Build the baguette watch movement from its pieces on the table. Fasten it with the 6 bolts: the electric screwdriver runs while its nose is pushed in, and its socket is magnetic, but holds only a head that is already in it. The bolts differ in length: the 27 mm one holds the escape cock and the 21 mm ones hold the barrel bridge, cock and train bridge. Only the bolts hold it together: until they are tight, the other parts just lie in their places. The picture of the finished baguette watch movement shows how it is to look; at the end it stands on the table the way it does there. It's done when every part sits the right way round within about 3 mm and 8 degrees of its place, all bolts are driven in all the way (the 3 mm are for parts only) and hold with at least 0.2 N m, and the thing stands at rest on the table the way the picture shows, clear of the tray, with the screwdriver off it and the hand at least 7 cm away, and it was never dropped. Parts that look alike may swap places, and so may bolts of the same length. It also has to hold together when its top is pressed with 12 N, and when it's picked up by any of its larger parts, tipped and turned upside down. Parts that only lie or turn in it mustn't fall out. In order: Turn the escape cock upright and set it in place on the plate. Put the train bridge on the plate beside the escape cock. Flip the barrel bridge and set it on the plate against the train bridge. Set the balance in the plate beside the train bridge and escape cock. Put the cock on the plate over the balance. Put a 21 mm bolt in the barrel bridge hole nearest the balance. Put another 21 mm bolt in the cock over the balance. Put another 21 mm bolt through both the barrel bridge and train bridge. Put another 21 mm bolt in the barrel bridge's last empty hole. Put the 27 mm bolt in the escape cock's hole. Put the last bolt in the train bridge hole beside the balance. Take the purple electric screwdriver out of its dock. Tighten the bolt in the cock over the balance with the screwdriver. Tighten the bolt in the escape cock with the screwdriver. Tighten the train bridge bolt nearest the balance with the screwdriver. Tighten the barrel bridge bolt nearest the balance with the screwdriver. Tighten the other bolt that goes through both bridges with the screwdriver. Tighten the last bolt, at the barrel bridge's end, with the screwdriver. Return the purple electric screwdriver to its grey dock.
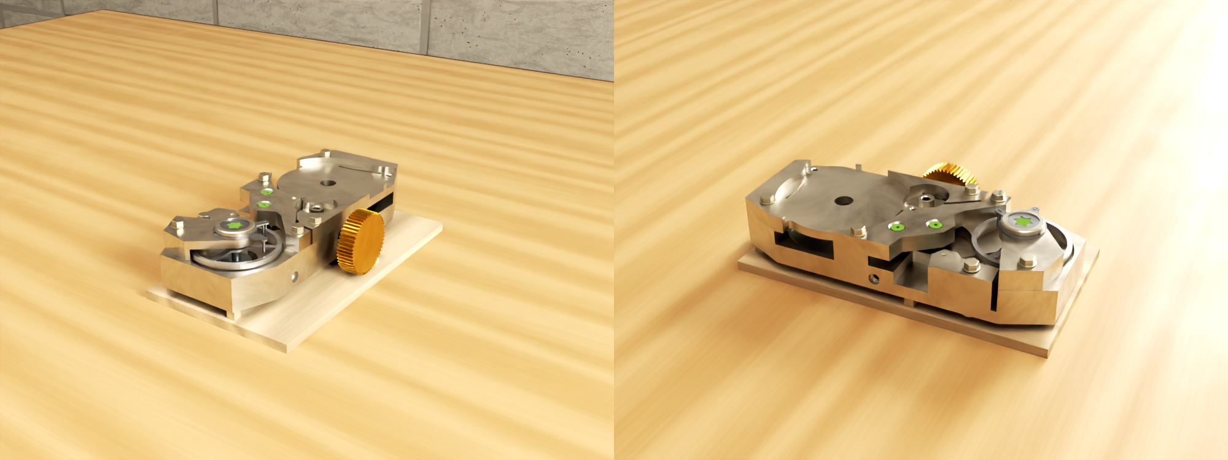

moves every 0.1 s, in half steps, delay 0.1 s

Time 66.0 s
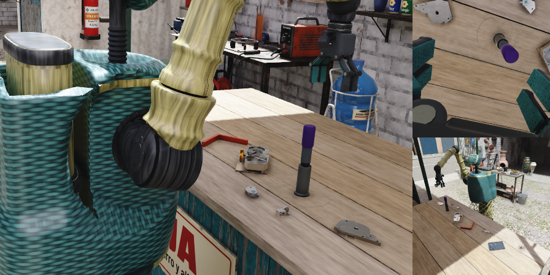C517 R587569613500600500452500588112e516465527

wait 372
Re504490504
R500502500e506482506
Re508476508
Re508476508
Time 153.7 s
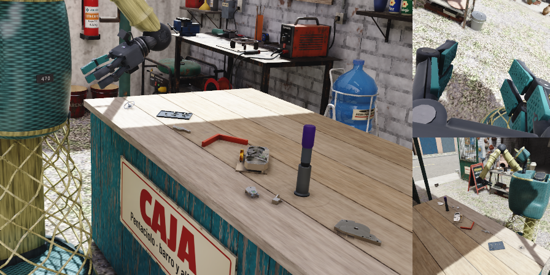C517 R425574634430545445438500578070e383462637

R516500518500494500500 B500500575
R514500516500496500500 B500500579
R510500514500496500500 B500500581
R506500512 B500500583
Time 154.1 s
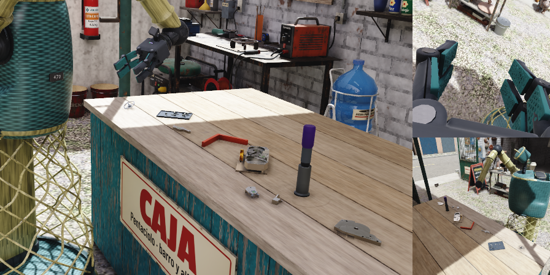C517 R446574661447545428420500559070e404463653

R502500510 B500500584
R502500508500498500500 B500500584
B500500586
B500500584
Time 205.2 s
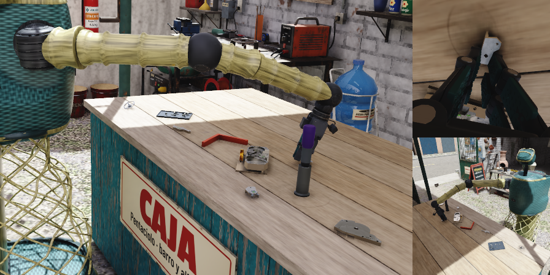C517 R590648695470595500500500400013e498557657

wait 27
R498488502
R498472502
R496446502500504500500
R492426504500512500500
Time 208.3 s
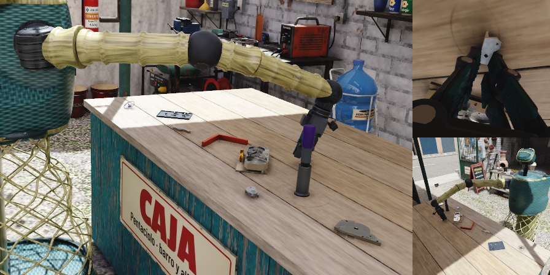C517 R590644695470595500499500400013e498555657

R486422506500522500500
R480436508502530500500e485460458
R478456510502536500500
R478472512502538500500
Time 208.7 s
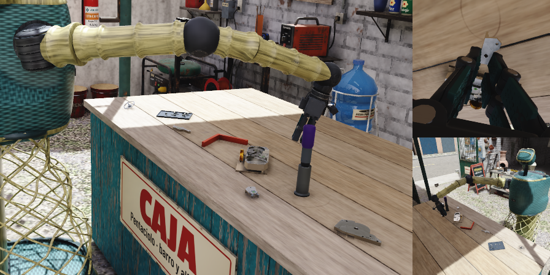C517 R587630697471596506481500402013e496545650

R478484512502538500500
R476492512502538500500
R476496510502538500500
R476498510502538500500e485488458
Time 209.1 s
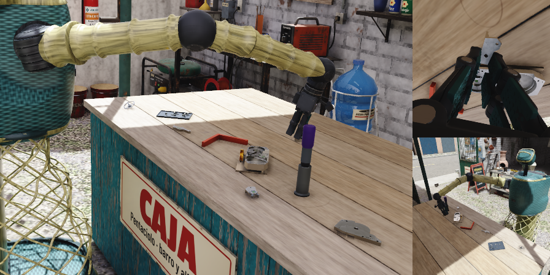C517 R582627699475596514454501411013e492539642

R478498510502538500500
R478498510500538500500
R478500510500538500500
R478498512502538498500
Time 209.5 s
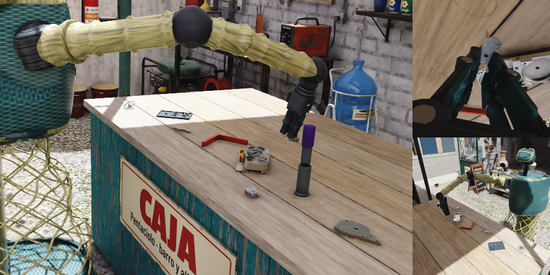C517 R577627701480596521431501428013e489536634

R478498510502538498500
R476496508502538500500
R478498510500538500500e481484470
R478498510500538498500
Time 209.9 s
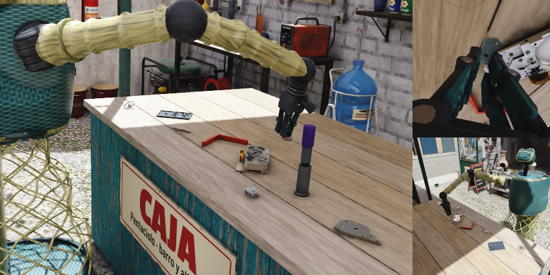C517 R573627703488595527413503450013e485532627

R476498512500538498500
R476498510500536500500
R476500510500536500500
R478500510500538500500
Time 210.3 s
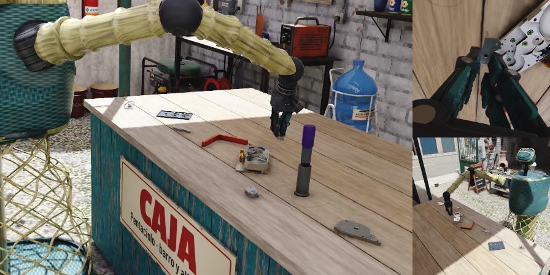C517 R568627705496596529403503476013e481527622

R478504510500538498500
R478510510500538498500
R478522510500536500500e494480504
R480536508500534500500
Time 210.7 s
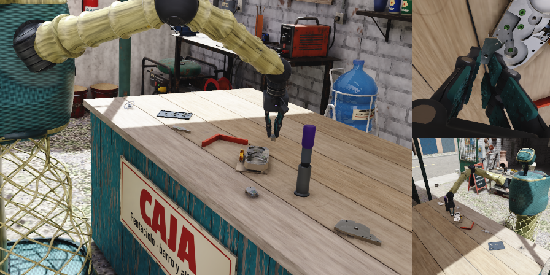C517 R564629707506596529400505505013e478520621

R486544506500524500500
R494540504
R496526502498502500500
hold
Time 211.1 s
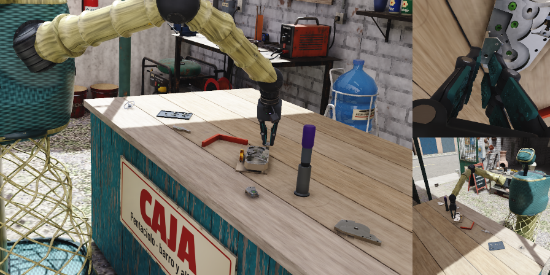C517 R561638708509596528402504518013e479519624

hold
hold
hold
hold
hold
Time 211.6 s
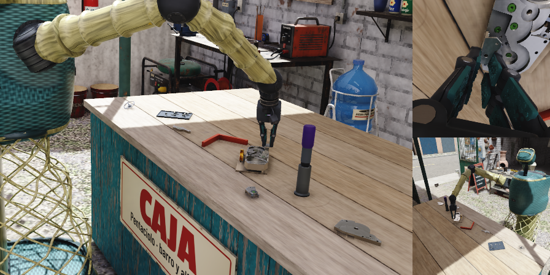C517 R561638708510596527402505519013e479519624

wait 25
R500500500
R500504500502502500500
R498506500
R498508500
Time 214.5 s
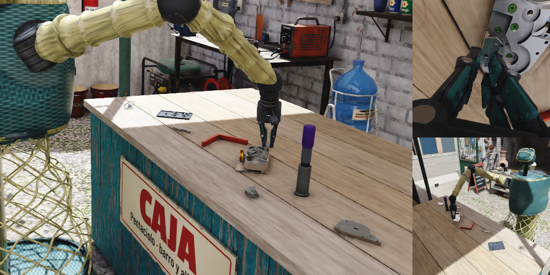C517 R561639708510596528402504519013e479520624

R500506502500500498500
R500506502
R498506500
R498506500
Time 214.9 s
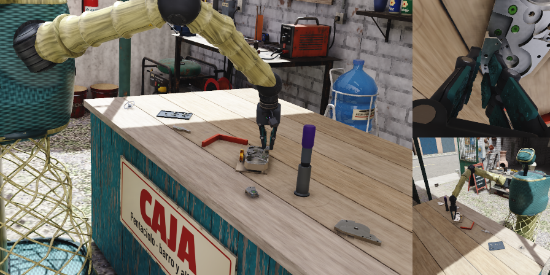C517 R561641708510595528402505520013e480520624

R500506500
R502506502
R502506502
R498502502
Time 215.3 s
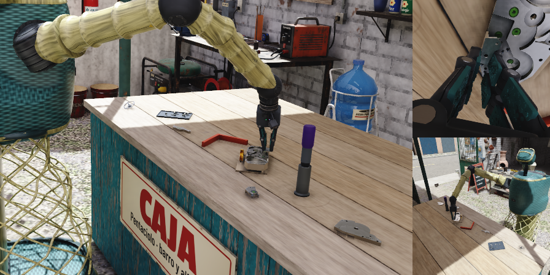C517 R562642708511595528402505519013e480521624

R496500502
R496502502
R496502500
R496502498
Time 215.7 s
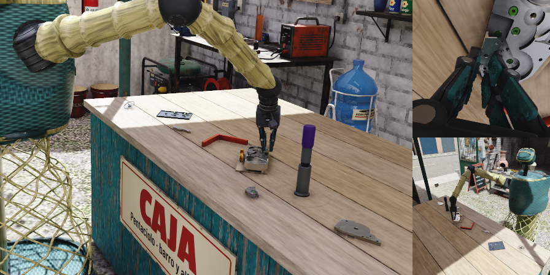C517 R561642708511595528402505519013e480521625

R498502496
R502504498
R504504500
Re502508498
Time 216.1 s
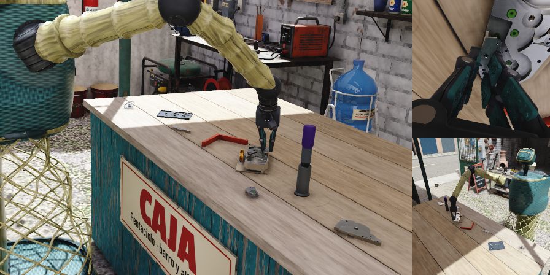C517 R561643708510595528402505519013e480521624

R502498502
R502500504
R500500504
hold
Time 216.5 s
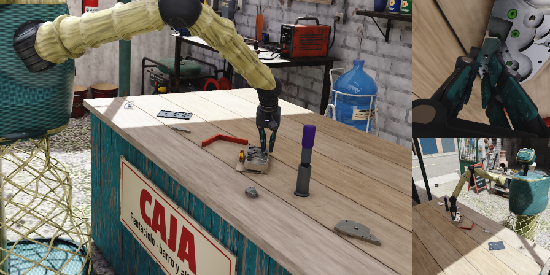C517 R561643708510596528402505520013e481522624

R500502502
R500502500
R500504500
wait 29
R500504502500500500514
R500504502500500500509
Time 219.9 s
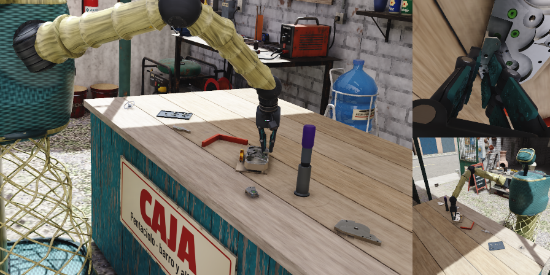C517 R561643708510595528402505520013e481522624

hold
hold
hold
hold
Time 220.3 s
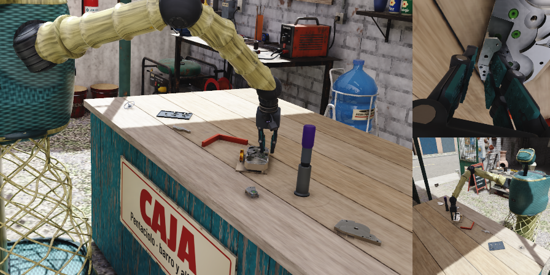C517 R561644708510595528402505520022e481522625

hold
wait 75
R500498500
R500486500
R498470500
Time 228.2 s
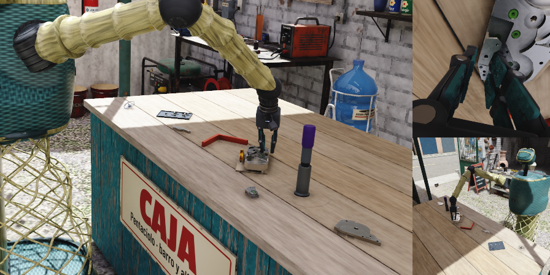C517 R561643708510595528402505520022e481522624

R494454504500496500500
R492444508500492500500
R482446520498480500500
R471454531496470500540
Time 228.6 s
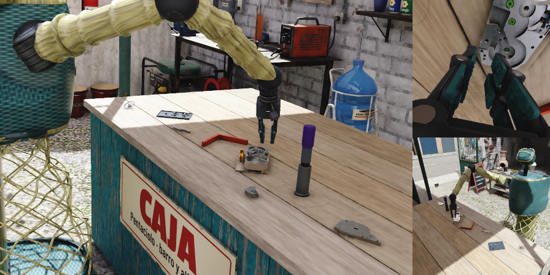C517 R560633709509595528401505515022e478518623

R467466535496464502540e500500500
R467478535496462502540
R467488533496462502534
R467490535496462500500
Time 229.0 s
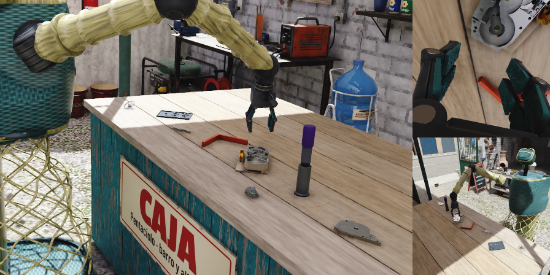C517 R553627716501596527401505488068e478517623

R467492535498464500500
R467494535498464500500
R467496533496464500500
R467498533496462500500e510506516
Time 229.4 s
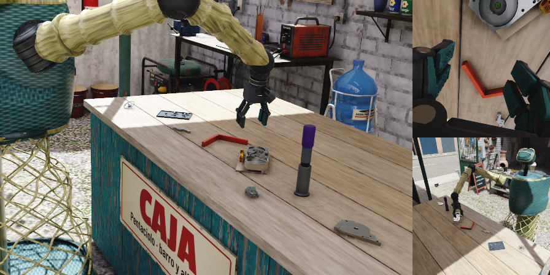C517 R546626723495597524408504461076e479517626

R465498535498462500500
R467500533498464498500
R469498533496464498500
R467500535496462498500
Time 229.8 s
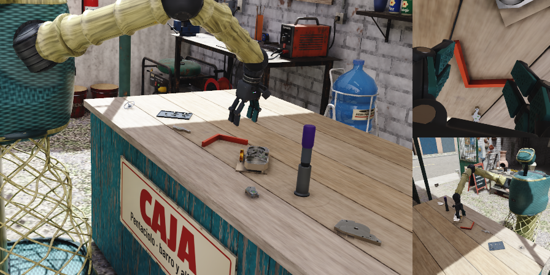C517 R539626730490598519422504437076e481517630

R467500535498462498500
R467500535498464498500e510506522
R469500533498464498500
R467500535498462498500
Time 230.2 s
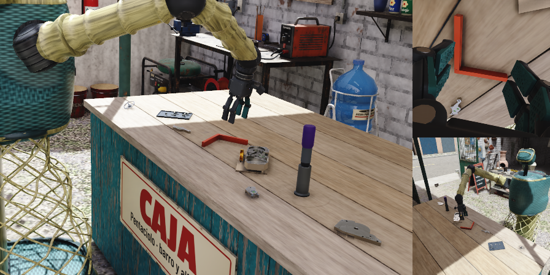C517 R532626737486598514442503418076e484517635

R467498535498462498500
R467500533498464498500
R467502533498464498500
R467502535498464496500
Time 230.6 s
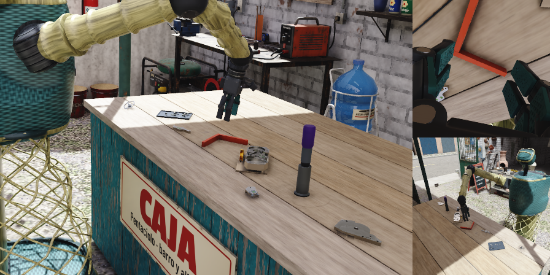C517 R525626744485599508468503405076e485517641

R467502533498464496500e508502526
R467500533500462498500
R469500533500462498500
R469500535500462496500
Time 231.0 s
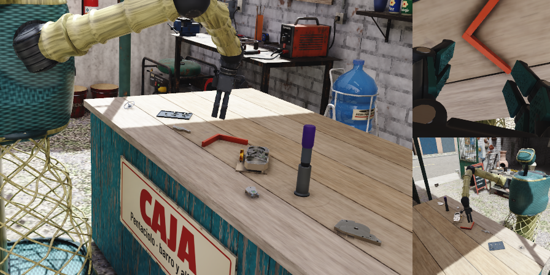C517 R518626751486599503495502400076e487517647

R467500535500464496500
R467500535500464496500
R469500535500464498500
R469502535500462498500e509504528
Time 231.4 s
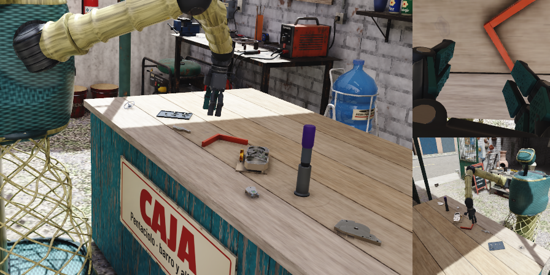C517 R511626758489599499523502403076e489516654

R467502533502462496500
R467500533502464496500
R467500533500464496500
R467500533500464498500e505504528
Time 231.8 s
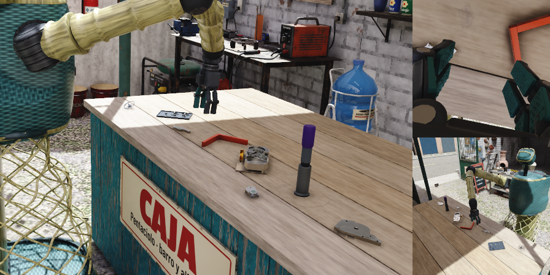C517 R504627765492600497549501413076e490516660

R469500535502462498500
R469502533502462498500
R467502535502464498500
R467502535504464498500
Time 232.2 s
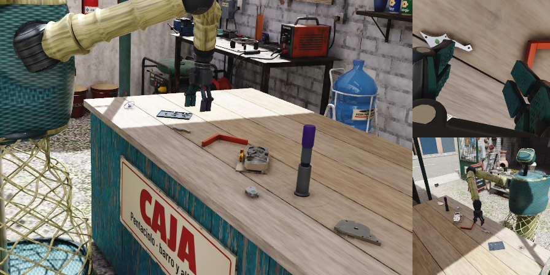C517 R497627772494600496571501430076e491516667

R469504535504464498500e506508524
R467506533502462498500
R467510533502462498500
R467512535504464498500
